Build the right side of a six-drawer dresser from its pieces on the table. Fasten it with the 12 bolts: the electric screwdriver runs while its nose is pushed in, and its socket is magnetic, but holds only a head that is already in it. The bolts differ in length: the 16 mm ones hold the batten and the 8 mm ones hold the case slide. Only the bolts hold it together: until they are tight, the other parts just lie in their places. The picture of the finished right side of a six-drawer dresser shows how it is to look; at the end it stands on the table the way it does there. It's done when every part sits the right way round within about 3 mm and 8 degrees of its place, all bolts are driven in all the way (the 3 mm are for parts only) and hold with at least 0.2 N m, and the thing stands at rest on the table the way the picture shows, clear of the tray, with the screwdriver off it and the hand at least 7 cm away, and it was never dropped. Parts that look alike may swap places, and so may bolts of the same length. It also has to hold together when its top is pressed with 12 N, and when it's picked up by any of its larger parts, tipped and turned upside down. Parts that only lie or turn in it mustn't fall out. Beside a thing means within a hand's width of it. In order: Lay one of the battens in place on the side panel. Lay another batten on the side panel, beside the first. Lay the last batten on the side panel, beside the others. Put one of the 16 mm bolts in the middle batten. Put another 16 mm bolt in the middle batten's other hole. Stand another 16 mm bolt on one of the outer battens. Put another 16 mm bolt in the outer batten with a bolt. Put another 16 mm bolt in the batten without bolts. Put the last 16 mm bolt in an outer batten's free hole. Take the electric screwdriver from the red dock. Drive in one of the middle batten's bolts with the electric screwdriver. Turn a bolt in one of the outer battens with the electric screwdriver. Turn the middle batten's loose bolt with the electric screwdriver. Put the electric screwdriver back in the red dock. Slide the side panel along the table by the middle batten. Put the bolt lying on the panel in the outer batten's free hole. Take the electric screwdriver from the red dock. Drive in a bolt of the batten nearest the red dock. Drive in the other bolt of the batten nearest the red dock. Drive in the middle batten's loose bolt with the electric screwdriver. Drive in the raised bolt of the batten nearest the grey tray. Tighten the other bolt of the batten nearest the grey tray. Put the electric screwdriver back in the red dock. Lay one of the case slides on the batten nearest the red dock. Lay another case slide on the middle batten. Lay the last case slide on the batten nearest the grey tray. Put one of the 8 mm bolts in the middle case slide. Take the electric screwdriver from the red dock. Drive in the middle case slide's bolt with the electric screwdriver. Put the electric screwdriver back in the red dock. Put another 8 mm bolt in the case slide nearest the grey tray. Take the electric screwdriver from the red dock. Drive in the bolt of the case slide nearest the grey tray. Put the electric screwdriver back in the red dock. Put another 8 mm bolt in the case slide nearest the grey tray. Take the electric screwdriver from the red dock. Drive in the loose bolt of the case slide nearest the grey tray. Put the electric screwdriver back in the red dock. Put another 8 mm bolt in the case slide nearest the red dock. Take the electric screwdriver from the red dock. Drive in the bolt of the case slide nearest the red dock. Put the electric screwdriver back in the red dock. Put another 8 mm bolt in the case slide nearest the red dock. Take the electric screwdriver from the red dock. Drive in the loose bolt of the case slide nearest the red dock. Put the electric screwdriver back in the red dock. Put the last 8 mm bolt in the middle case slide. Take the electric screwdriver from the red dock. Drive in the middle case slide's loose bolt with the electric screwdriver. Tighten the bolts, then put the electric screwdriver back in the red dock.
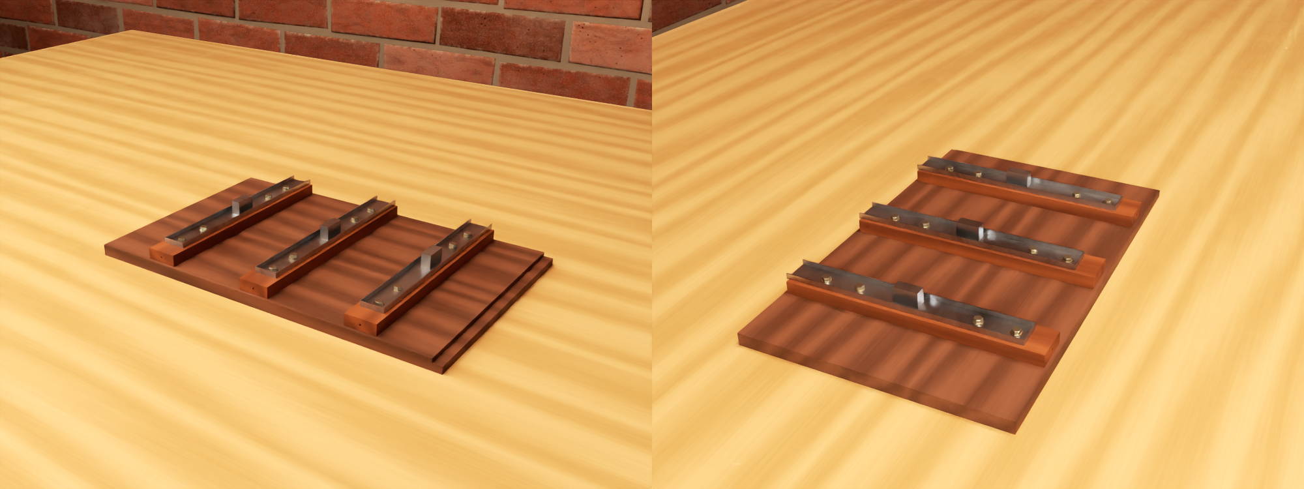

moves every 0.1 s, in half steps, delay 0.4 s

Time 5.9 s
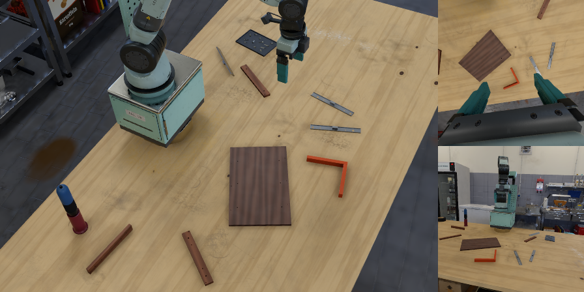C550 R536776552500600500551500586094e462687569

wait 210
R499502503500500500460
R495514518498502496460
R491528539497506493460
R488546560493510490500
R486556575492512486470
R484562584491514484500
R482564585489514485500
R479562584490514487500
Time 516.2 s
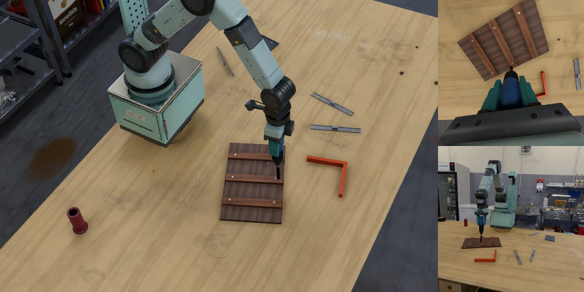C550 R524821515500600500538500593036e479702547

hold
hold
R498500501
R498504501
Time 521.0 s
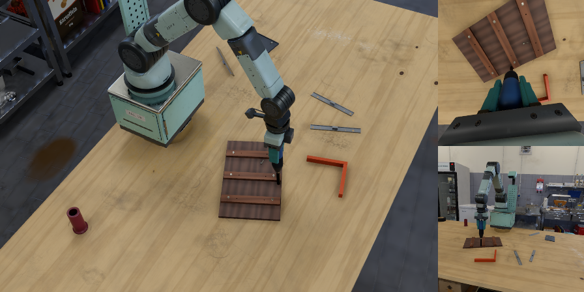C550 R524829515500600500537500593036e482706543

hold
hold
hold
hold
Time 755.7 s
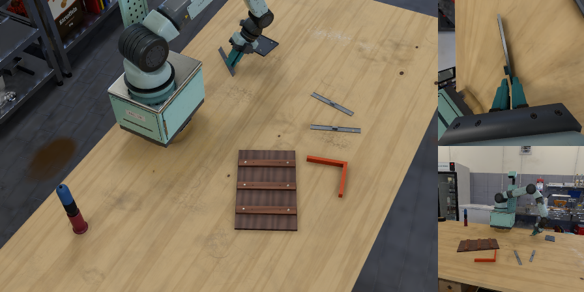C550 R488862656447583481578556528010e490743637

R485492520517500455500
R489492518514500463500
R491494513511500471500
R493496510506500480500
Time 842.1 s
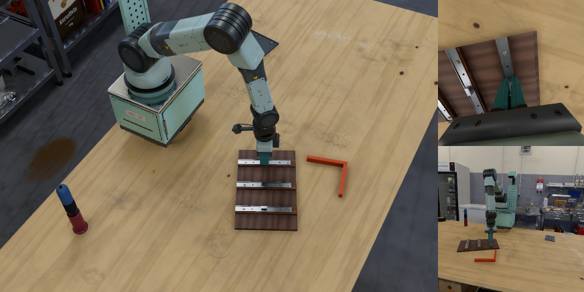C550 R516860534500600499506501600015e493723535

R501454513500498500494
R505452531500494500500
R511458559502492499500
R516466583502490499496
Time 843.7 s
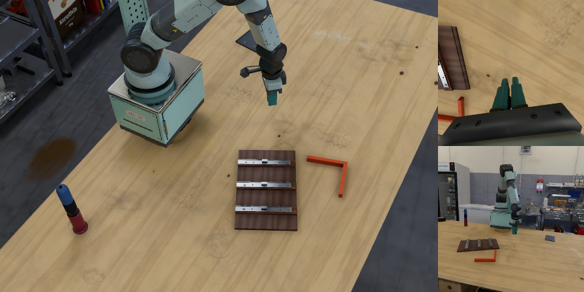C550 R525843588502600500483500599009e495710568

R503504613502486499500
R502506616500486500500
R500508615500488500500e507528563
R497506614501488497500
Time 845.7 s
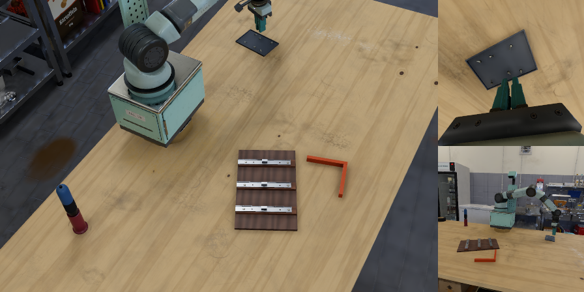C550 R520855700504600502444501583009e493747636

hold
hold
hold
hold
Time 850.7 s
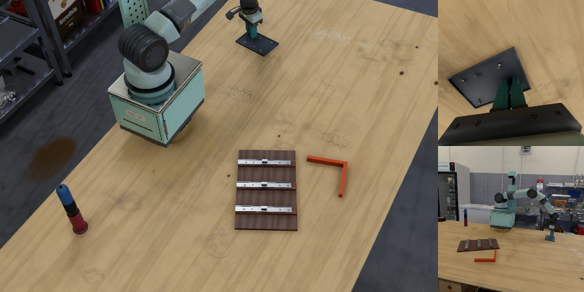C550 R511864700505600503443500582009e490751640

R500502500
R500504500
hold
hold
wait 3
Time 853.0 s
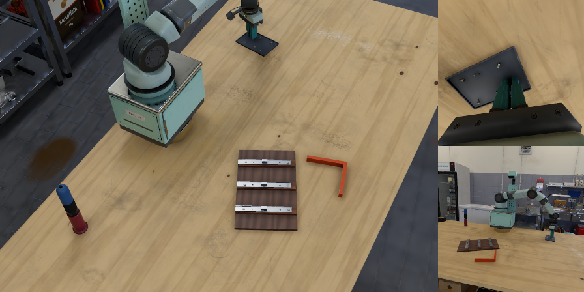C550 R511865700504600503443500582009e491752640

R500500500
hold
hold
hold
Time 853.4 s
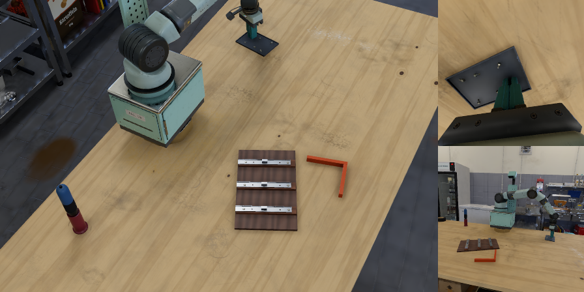C550 R511865700504600503443500582005e490752640

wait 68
R501486497
R502468495
R510460473498496505500
R517464446493492510500
R528468417489490514500
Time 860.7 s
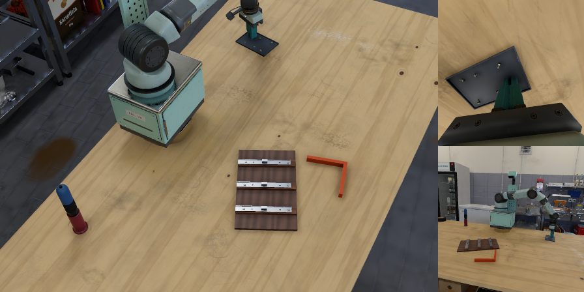C550 R511865700504600503443500582005e490752640

R530472403487486515500e545478431
R535474389485484516500
R531476389484484518500
R530476387484486518500
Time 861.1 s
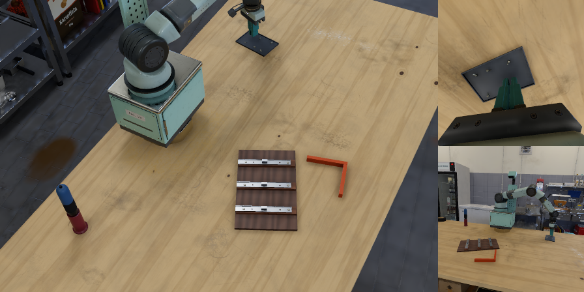C550 R513858695501600502440500580005e493745635

R529480386483486516500
R526482385482484515500
R524484384482484515500
R525486381482484515500
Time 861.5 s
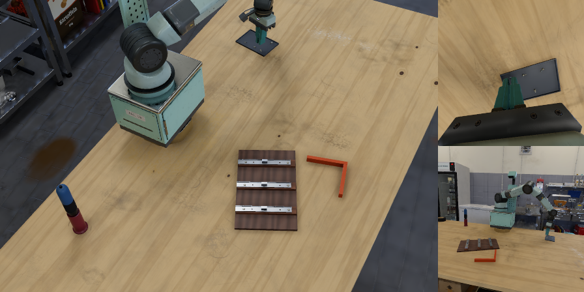C550 R519852674491599492432500574005e501741621

R526486378482484515500
R522486380482484513500
R518486382481484511500
R516488381481484511500e510494454
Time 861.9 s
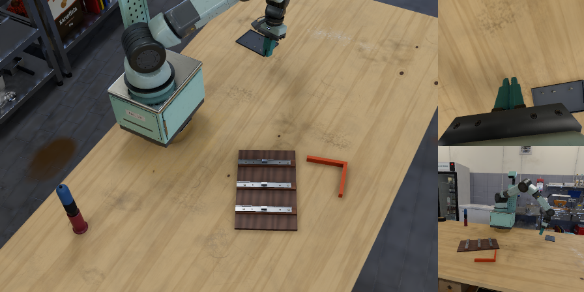C550 R524849650482596479425500566005e506738609

R515490379479484512500
R514492377479484512500
R511492379479484512500
R509494384480486509500
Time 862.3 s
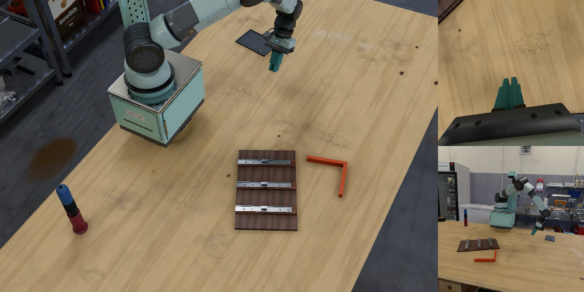C550 R529846625476591465418500557005e508735599

R506494378480484509500
R504498384480484509500
R504500384477484508500
R501500383477484508500
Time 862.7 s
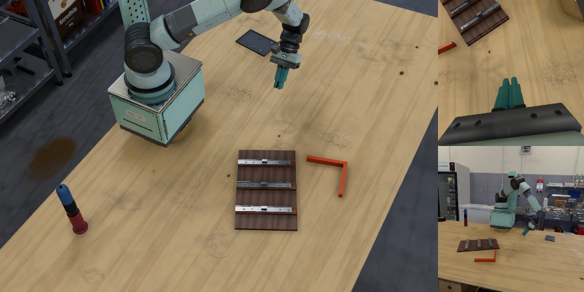C550 R531844600473583451412500547005e510734590

R501498383479484507500
R498500380478484506500e505506472
R497504378478482506500
R494506382478484506500
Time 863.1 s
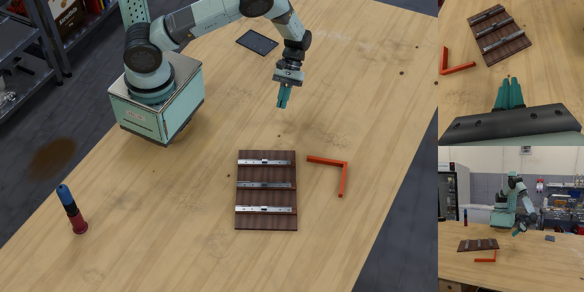C550 R532844575474572436407500537005e510734584

R495506383477484504500
R492508382476482505500
R491512388477482504500
R489514395478484501500
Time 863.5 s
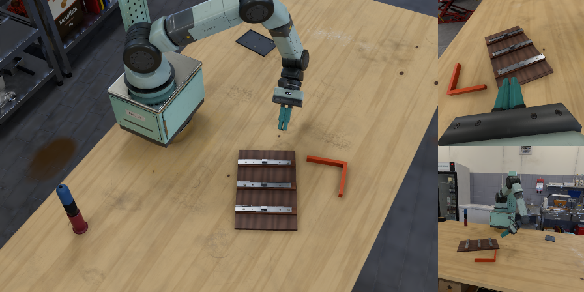C550 R531844550479561423403500526005e511735579

R487518405480486500500e512540477
R490524425485488500500
R493530446489492501500
R496532473494496501500
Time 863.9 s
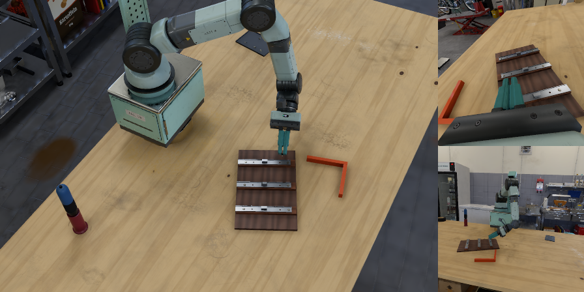C550 R529846527487547413401500515005e513740575

R498530490
R500520500
hold
hold
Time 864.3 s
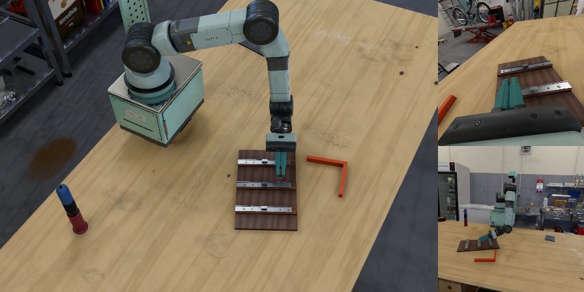C550 R527851510494537407400500507005e516749571

hold
R500502500
hold
R500500500
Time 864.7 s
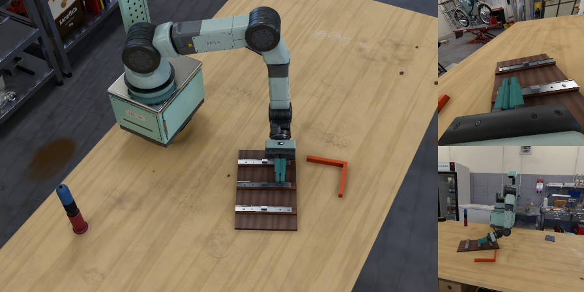C550 R527855509494535407400500506005e517754571

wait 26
R500502500
R500506500
R500506500
R500506500
R502504499
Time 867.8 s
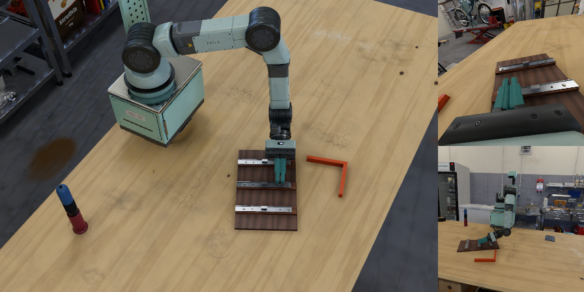C550 R527855509494535407400500506005e517754571

R502504499
R499504498
R498504501
R500504500
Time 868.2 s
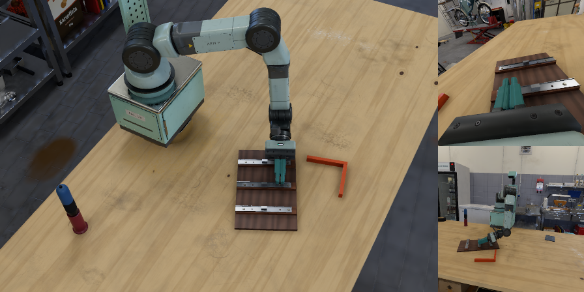C550 R527856509494535407400500506005e517755571

R500504500
R500504500
hold
hold
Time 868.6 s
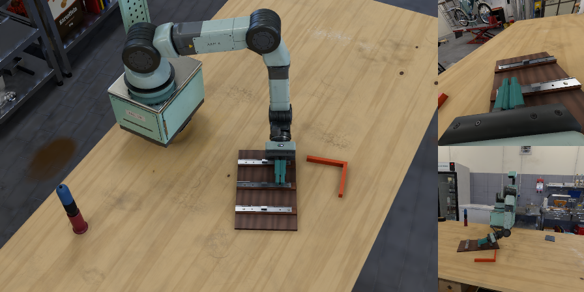C550 R527857509494535407400500506005e517756571

hold
hold
hold
R499502503
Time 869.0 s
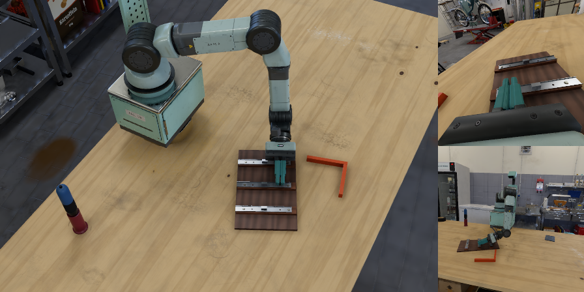C550 R527857509494535406400500506005e517756571

R500504504
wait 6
R501504502
R499504498
R500504496
hold
hold
hold
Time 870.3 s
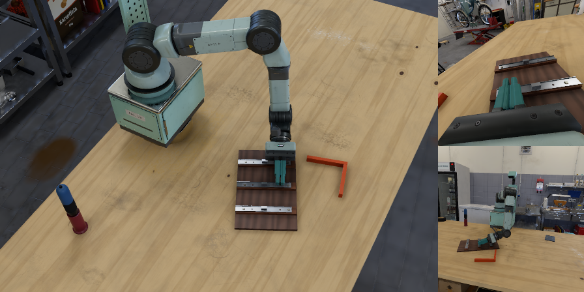C550 R527857509494534406400500506005e517757571

hold
hold
R499502498
hold
R500502500
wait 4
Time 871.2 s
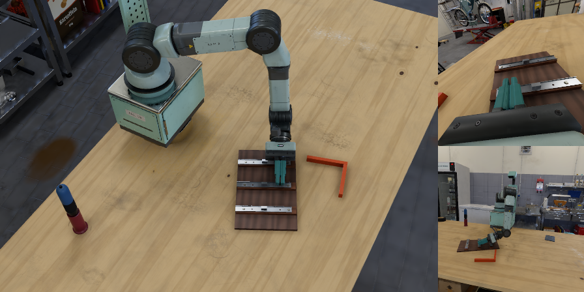C550 R527857509494535407400500506005e517756571

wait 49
R500502500502500499514
R500502500502500499509
hold
hold
R500496500
R499478498
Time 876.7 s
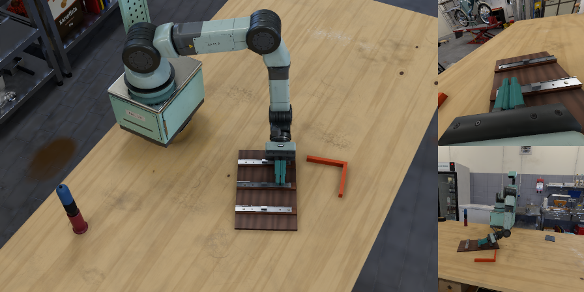C550 R527857509494535407400500506005e517756571

R494462492500504500540
R480462476506514499540
R462468456511528499540
R442472436516540497538
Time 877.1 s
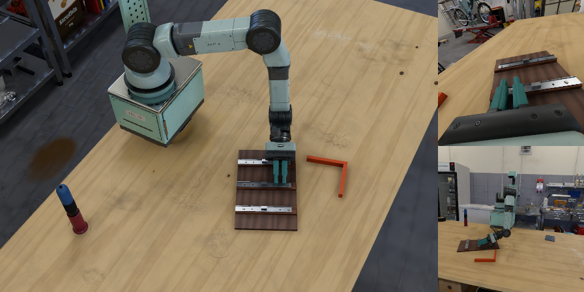C550 R527857509494536407400500506014e517756571

R428472425520548495500
R419472425521550493500
R417474428518550492500
R413474430517552490500e444456400
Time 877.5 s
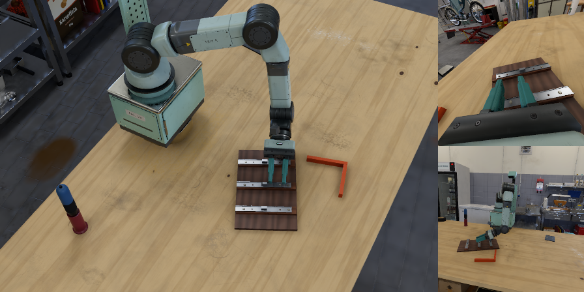C550 R523850504486539409401500516038e515747566

R414474436518552487500
R411472440516552486500
R408472443516550486500
R407474450515550484500
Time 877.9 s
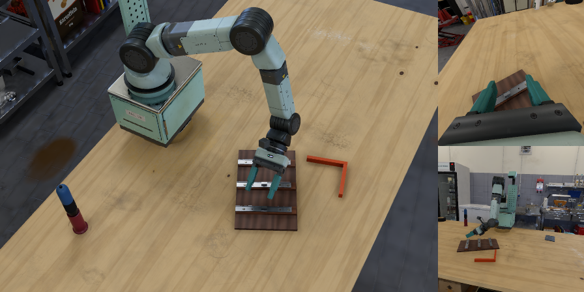C550 R507844489459552425412500548062e507737548

R405472455512550483500
R404472458510550482500
R403472461509550481500
R401472466506550480500
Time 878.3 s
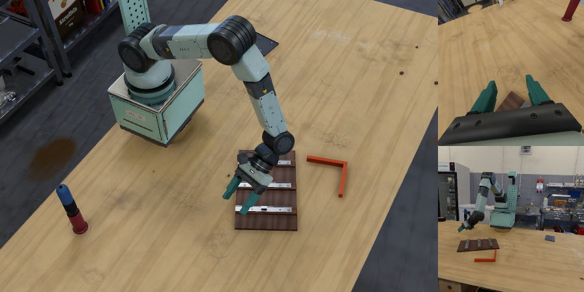C550 R488839477442564451436500577062e493729529

R397470472504550480500
R400472480504548480500
R397472481502550479500
R399472487500550480500
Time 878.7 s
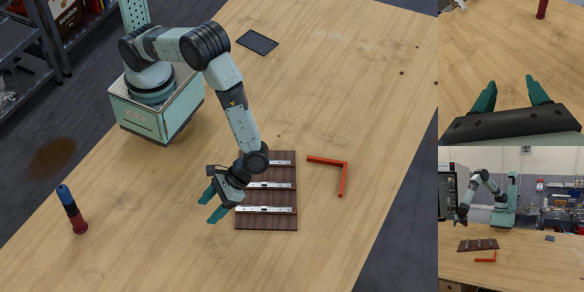C550 R469833468438575478466500594062e476722517

R399472491498550481500
R397470496495550480500
R395470502493550479500
R398472507493550479500
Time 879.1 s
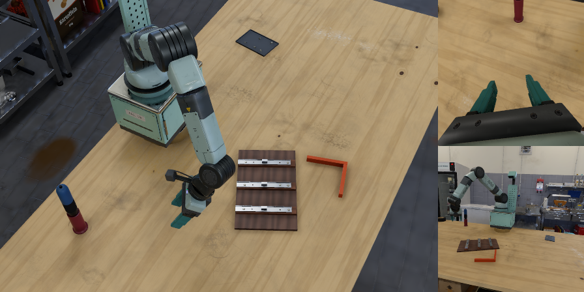C550 R448827463446584501502500600062e457715511

R400472508492550482500
R402472512490548483500
R397470516488550483500
R398470522486550484500
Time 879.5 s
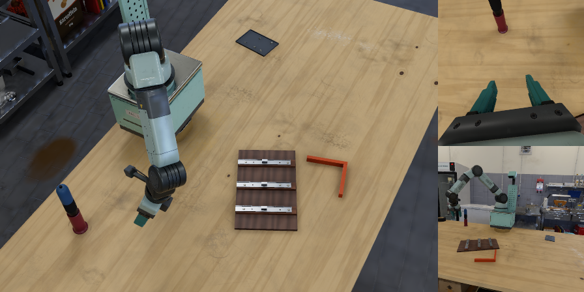C550 R427821462462591514537501593062e439709510

R402470527485550487500
R402470531483550488500
R410470534482548490500e443472548
R413470535482548490500
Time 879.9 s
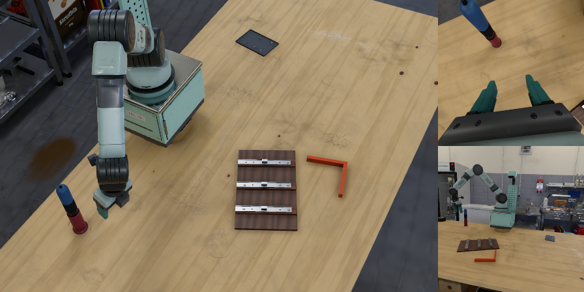C550 R406815465480596518567500574062e423704515

R424474535483542492500
R434480533485536496500
R451488527490528498500
R466500518493518499500
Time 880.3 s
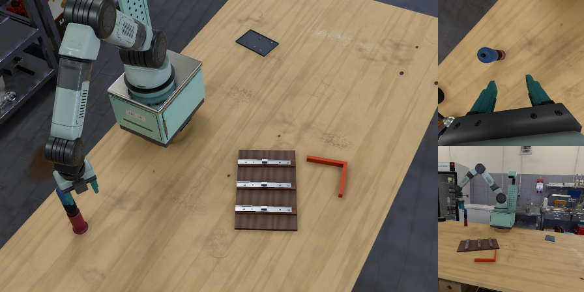C550 R386809471494599511589501546062e410698524

R481510511497510499500
hold
hold
hold
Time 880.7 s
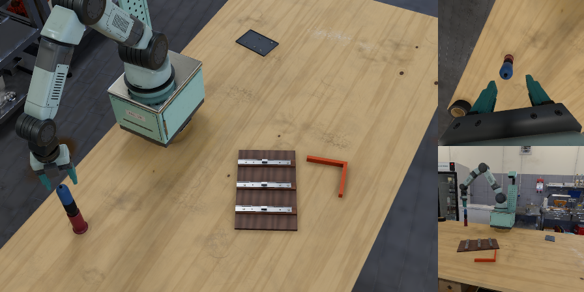C550 R372805478499600501598500521062e404694532

hold
hold
hold
hold
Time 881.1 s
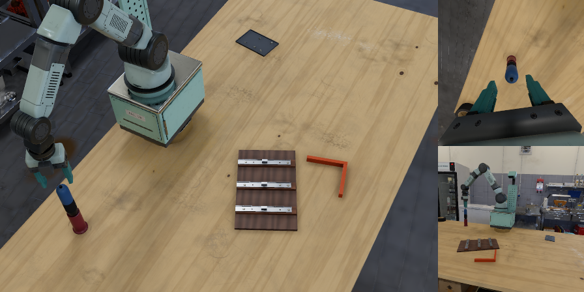C550 R370806479500600500599500517062e403694532

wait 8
R500512500
R502534499
R502554499500500500486
R502566499
R502570499
R501564502
R500550500
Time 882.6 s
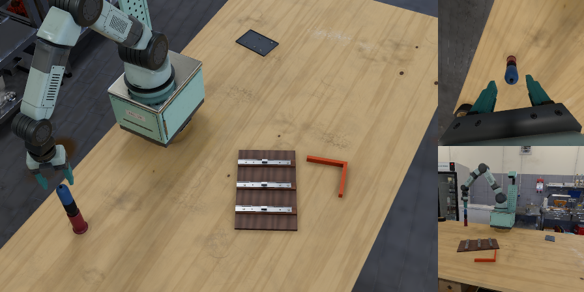C550 R370809479500600500599500517062e402696531

R500538500
R500522500
hold
hold
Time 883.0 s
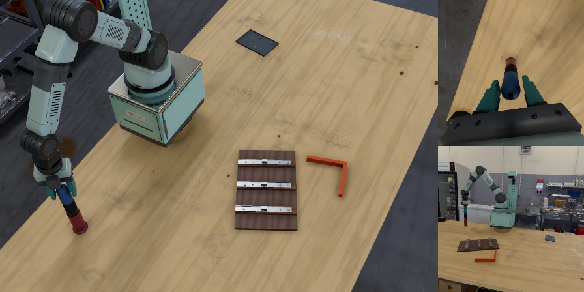C550 R370822479500600500599500517048e399701524

R500500500
R500500500500500500460
R500500500500500500460
R500500500500500500460
